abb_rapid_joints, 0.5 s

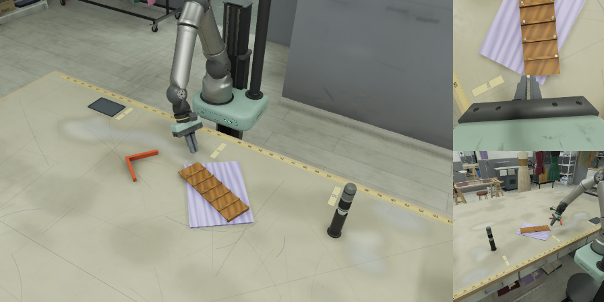R joints 8 21 17 123 36 30 -90, 485 141 79, 15 42 -90, 92 -38 -2, 6. Torso joints 406. Base. Camera 1447 736 1030, -69 -33 -65, -47 88 5
MoveAbsJ [7.9,20.6,16.7,122.6,36.4,30.1,-90.5], vmax, fine, tool0;
g_MoveTo 6.0;
Set_torso [406.3];
Set_base [0.0,0.0,0.0];

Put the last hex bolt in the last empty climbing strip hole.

MoveAbsJ [8.1,28.1,22.4,121.0,42.9,22.2,-95.3], vmax, fine, tool0;
g_MoveTo 0.0;
